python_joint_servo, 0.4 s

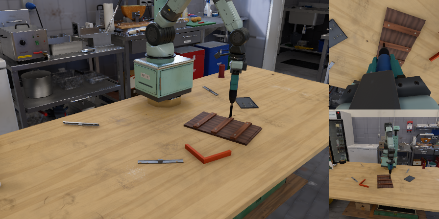R joints -5 33 9 115 -9 34 -18, 418 56 188, -2 -2 -100, 62 -79 0, 35. Camera 1220 -1065 647, -69 60 -40, 66 75 0
arm.servo_j([-0.086, 0.577, 0.151, 2.014, -0.165, 0.589, -0.311])
arm.gripper.move(0.035)

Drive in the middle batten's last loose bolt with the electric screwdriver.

arm.servo_j([-0.080, 0.568, 0.152, 2.028, -0.164, 0.585, -0.316])
arm.gripper.move(0.026)
